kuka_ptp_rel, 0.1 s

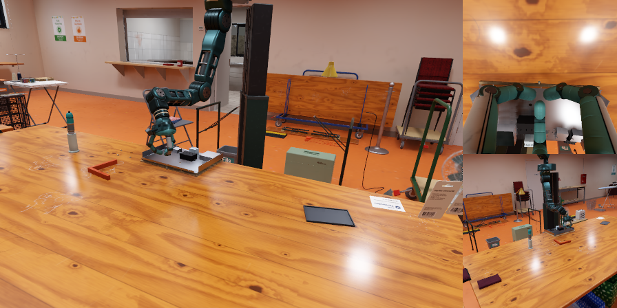R joints -46 14 82 38 -84 108, 314 336 71, 0 0 -100, 47 -88 0, 15, tips 0 -16 136, 13 8 136, -13 8 136. Torso joints 753. Base. Camera 195 1501 494, -13 -93 -34, -99 12 5

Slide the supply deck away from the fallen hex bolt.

PTP_REL {A1 -0.02, A2 0.18, A3 -0.28, A4 -0.10, A5 0.39, A6 0.35}
GRIP(15.0)
